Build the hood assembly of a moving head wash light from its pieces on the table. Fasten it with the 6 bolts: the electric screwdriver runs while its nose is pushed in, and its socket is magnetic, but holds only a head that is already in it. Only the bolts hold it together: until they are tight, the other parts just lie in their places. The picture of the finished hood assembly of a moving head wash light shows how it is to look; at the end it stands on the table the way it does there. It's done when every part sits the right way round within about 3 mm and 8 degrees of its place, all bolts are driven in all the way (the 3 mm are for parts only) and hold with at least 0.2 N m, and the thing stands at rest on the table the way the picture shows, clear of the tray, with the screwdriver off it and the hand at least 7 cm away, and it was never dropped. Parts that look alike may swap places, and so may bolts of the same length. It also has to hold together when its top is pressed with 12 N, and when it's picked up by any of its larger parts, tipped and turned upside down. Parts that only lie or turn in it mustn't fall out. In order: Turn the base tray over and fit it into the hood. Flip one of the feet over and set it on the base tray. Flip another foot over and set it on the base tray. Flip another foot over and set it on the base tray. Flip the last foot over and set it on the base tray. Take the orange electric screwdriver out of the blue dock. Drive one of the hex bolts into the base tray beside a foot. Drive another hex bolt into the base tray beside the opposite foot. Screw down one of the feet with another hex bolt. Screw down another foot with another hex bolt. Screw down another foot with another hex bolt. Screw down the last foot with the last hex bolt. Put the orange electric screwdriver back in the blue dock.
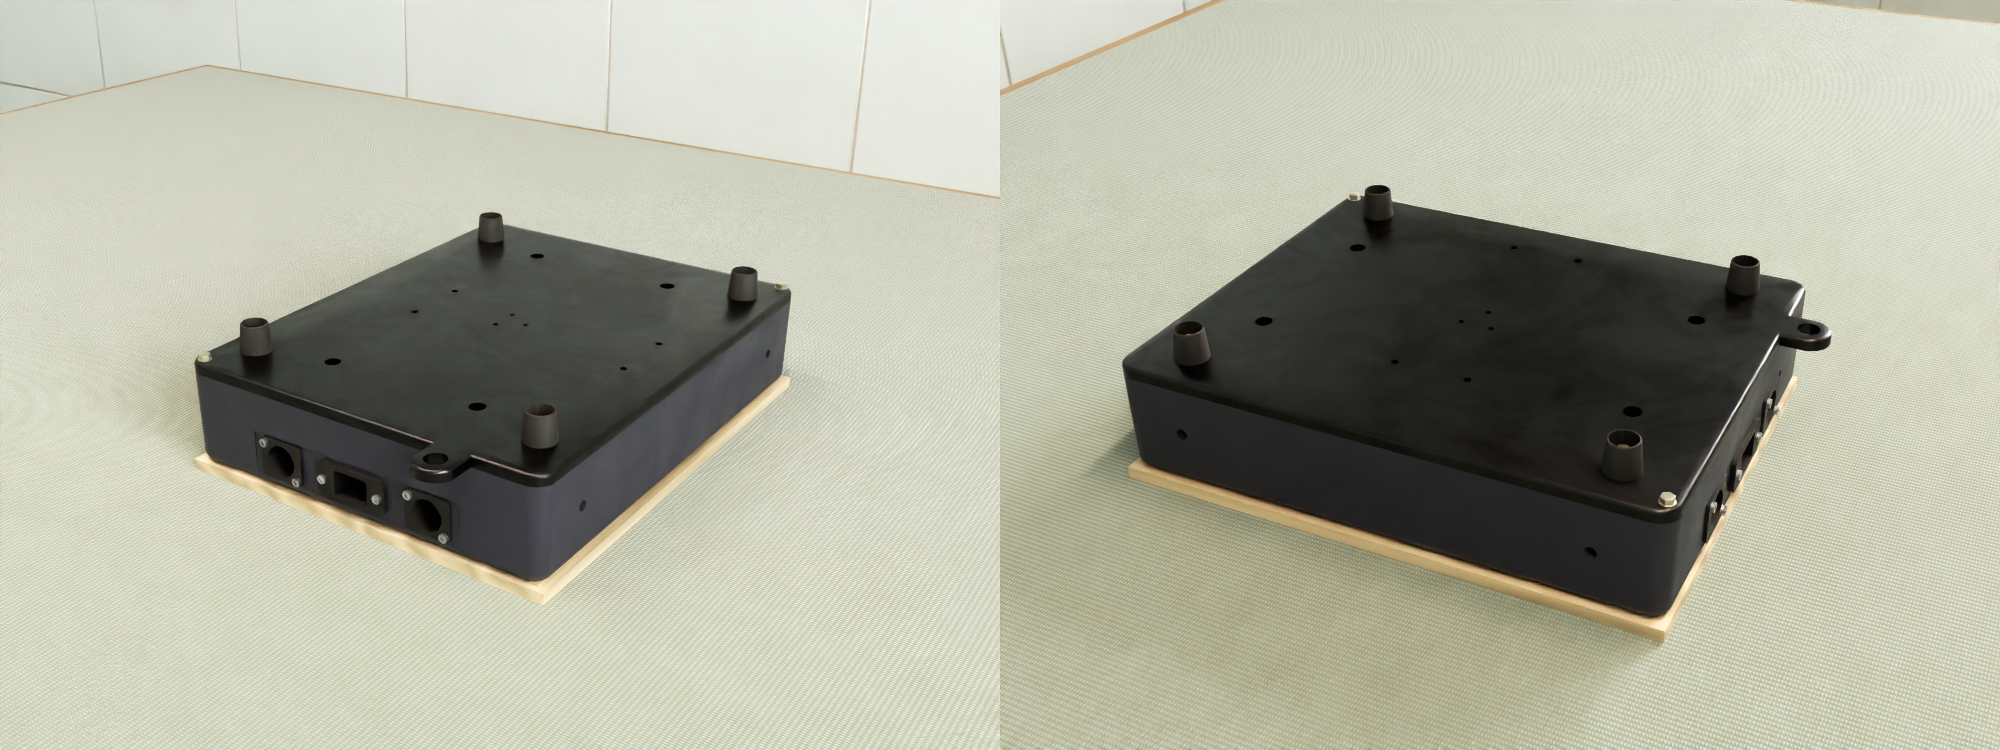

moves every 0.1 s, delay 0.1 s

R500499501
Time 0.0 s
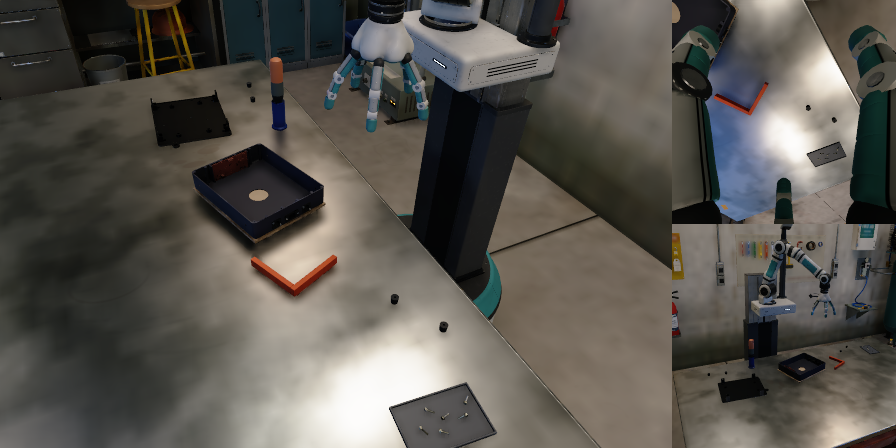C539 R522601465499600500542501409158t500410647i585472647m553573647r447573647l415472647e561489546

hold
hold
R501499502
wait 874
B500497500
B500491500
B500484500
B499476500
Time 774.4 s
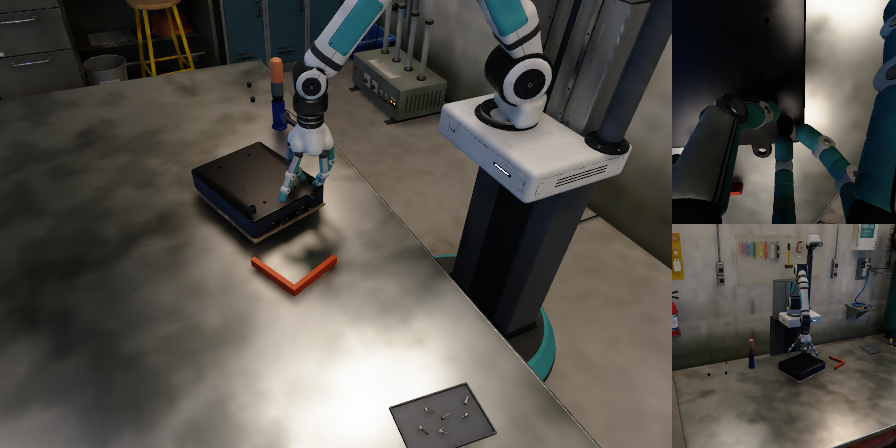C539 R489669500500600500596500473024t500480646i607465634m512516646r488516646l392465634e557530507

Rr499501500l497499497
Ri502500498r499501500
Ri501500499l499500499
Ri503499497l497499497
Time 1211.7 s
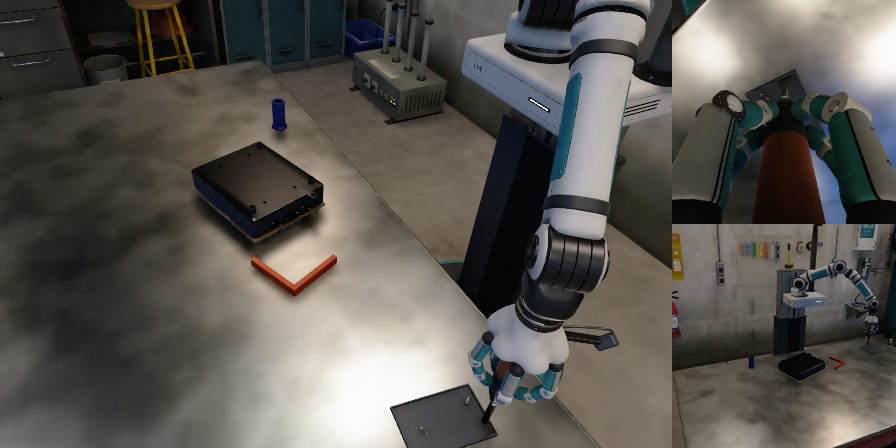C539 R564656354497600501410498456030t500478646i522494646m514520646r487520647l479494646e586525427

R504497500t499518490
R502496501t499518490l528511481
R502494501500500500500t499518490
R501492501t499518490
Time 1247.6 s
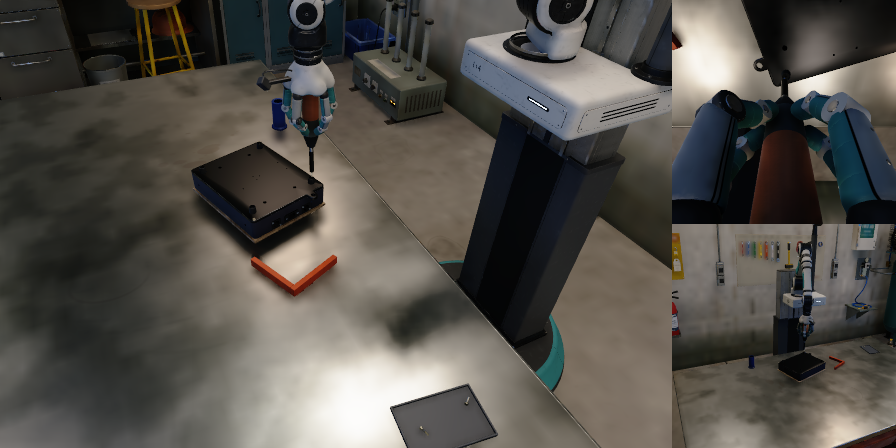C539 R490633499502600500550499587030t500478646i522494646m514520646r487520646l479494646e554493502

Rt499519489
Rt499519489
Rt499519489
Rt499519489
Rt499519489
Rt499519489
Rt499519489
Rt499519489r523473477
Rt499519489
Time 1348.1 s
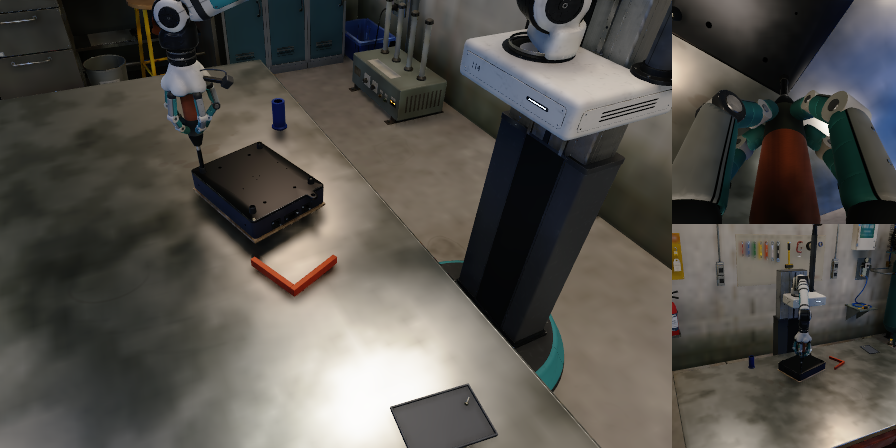C539 R422639510499600501406500466030t500478646i522493646m514519646r486519646l478493647e520546507

hold
Rl531511478
hold
hold
hold
Rl531512478
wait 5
R502497500i471509480
R502495499
R502493499
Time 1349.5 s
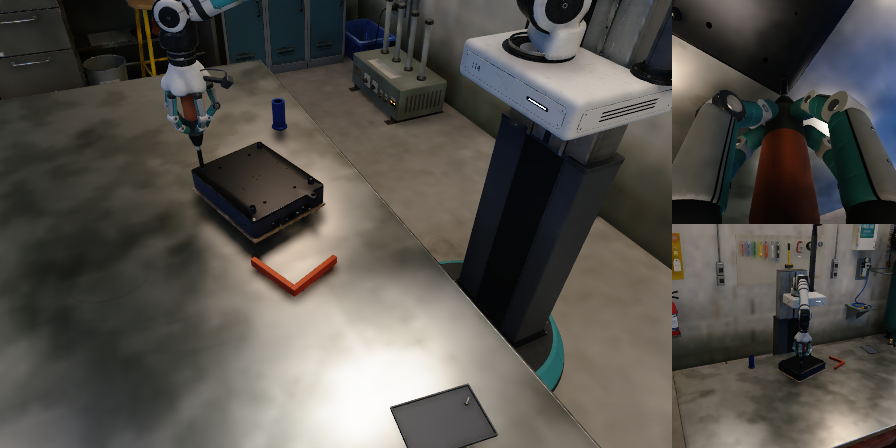C539 R422639510499600501406500466030t500478646i522493646m514519646r486519646l478493647e520546507

R502490499m480475480
R502488499
R502490500
R501490500
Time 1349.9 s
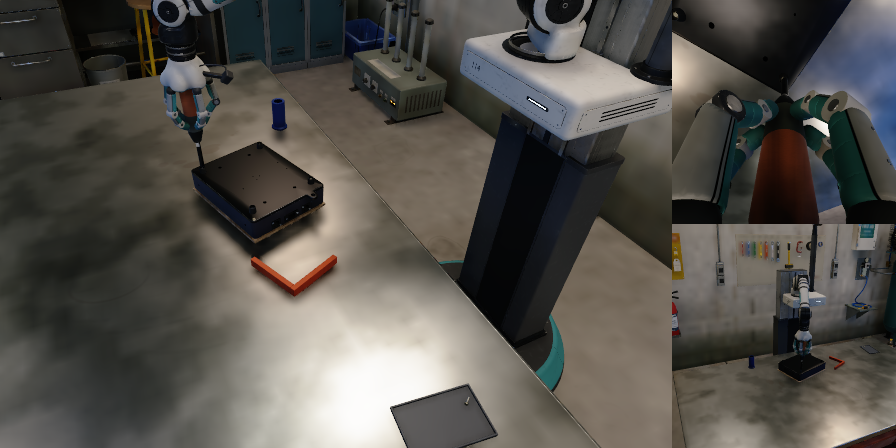C539 R422636509499600501406500466030t500478646i522493646m514519646r486519646l478493647e521544506

R501486501
R502482501
R503482501
R503486499
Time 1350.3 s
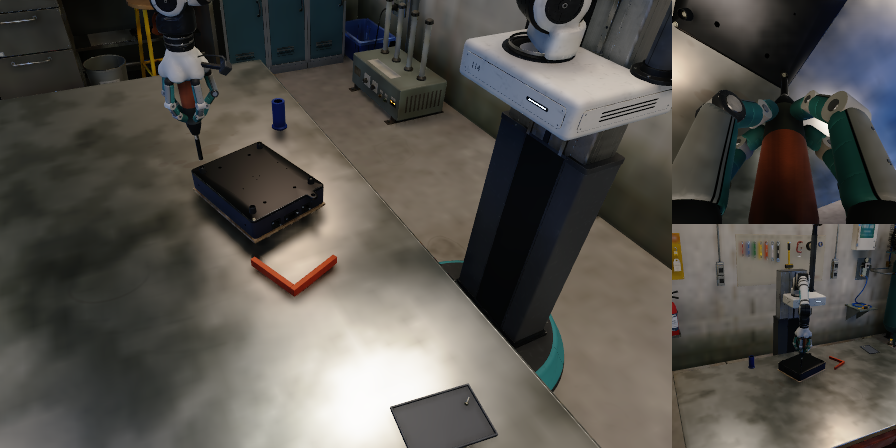C539 R423630510499600501406500466030t500478646i522493646m514519646r486519646l478493647e521540507

R508491492500498500500
R514496485500496500500l531512478
R519498480500495500500
R520499479500495500500
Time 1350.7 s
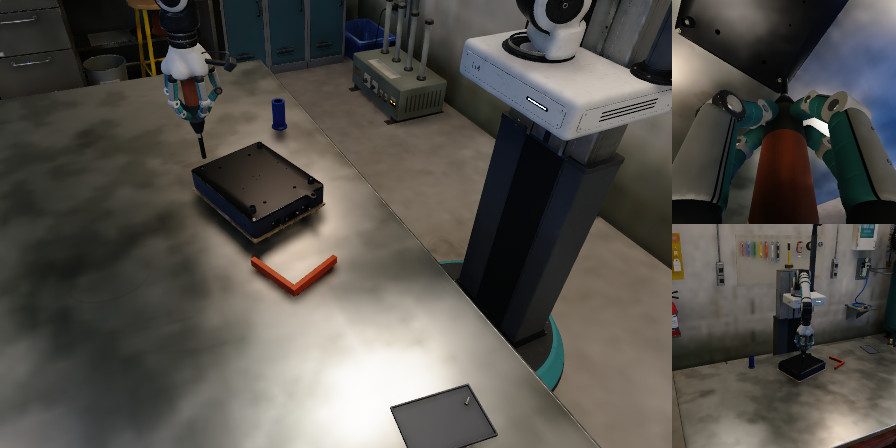C539 R426629506499600501407500463030t500478646i522493646m513519646r486519646l478493647e523535505

R521499478500495500500
R523500476500494500500
R528501470500492500500
R532502464500491499500
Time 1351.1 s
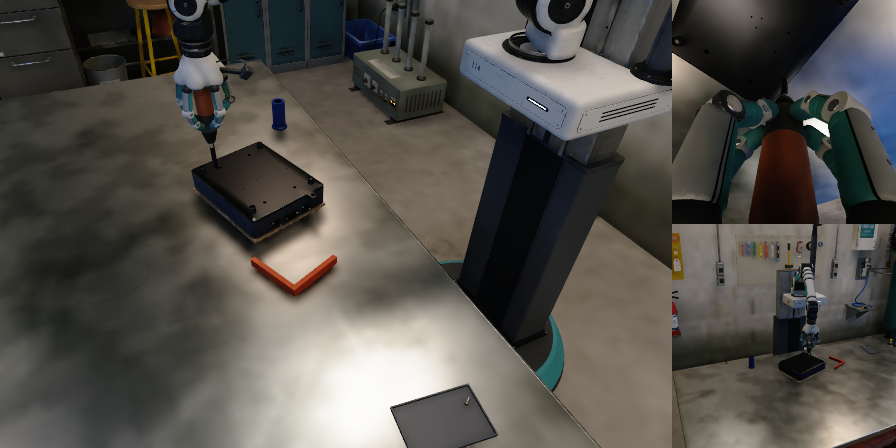C539 R435630496499600501411500455030t500478646i522493645m513519646r486519646l478493647e527525501

R535502461500490499500
R536502461500490500500l531513478
R536502462499490500500
R536501462499490500500
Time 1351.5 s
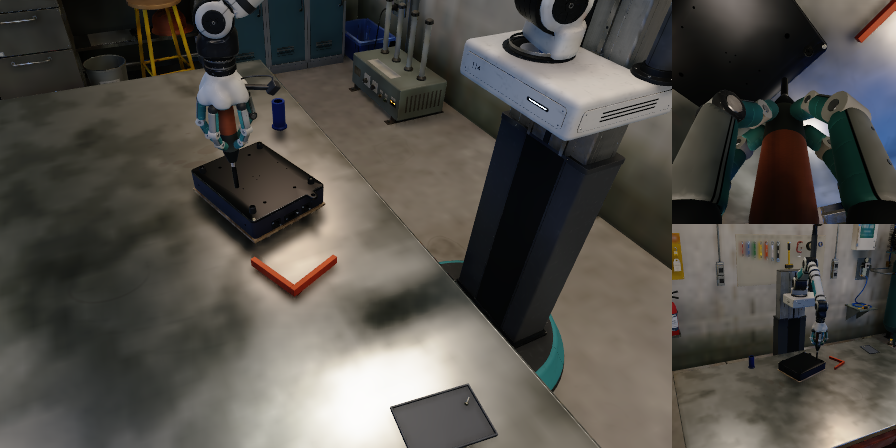C539 R449632479499600501418500442030t500478646i522493645m514519646r486519646l478493647e534515493

R535500462500490500500
R534500462500490499500t499522487
R535500462500490499500
R537501462500490500500t499522487
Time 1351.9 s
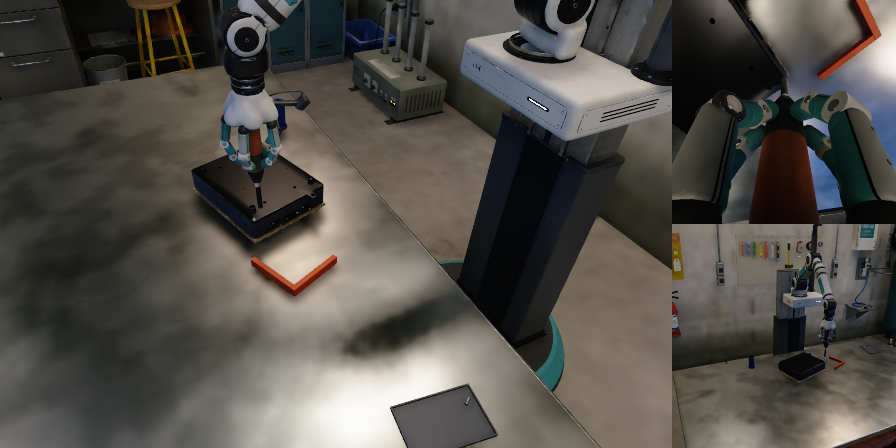C539 R464633462499600501428500431030t500478646i521493645m513519646r486519646l478493647e541508486

R538501463499490500500t499522487
R536501463499490499500t499522487
R534500463500490499500t499522487
R534500463500490500500t499522487
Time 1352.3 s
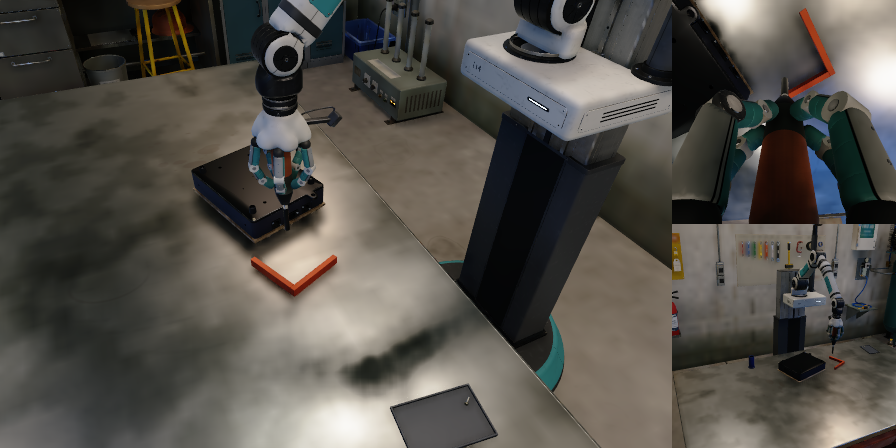C539 R481634444500600501441500420030t500478646i521493645m514519646r486519646l478493647e549503476

R535500462499490500500t499522487
R536501462499490500500t499522487
R535502462500490500500t499522487
R535502463500490499500
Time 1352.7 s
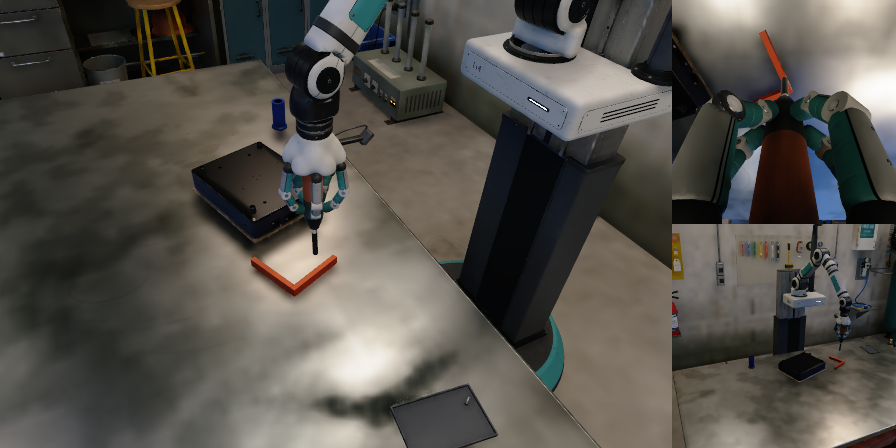C539 R494635429499600501452500413030t500478646i521493645m514519646r486519646l478493647e554501471

R535501463499490499500
R536501464499490500500
R536501463499490500500
R535501463500491500500
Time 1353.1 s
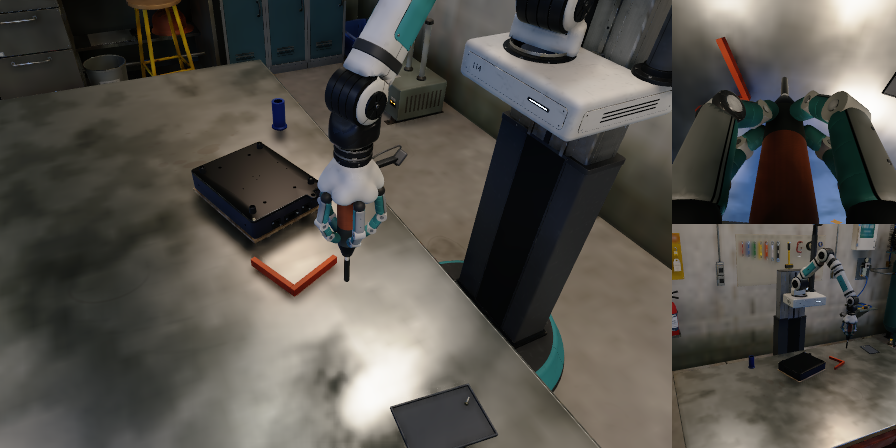C539 R510637413499600500465500406030t500478646i521493645m513519646r486519646l478493647e561501463

R535501463500491500500
R536502463499490499500t499522488
R537502463499490499500t499522487l531513477
R537501463499490500500t499522487
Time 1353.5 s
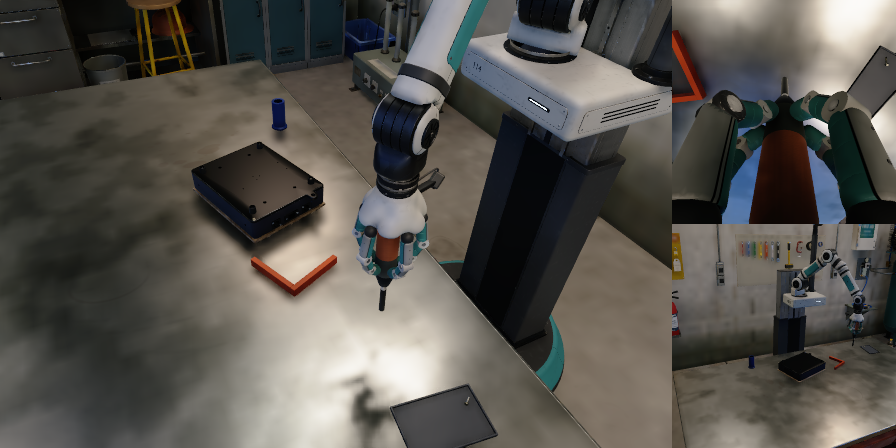C539 R527639394500600500480500402030t500478646i521493645m513519646r486519646l478493646e569503452

R536501464500490500500t499522487
R534502464500490500500t499522488i472509481
R534502462499490500500t499522487
R535502461499490500500t499522488
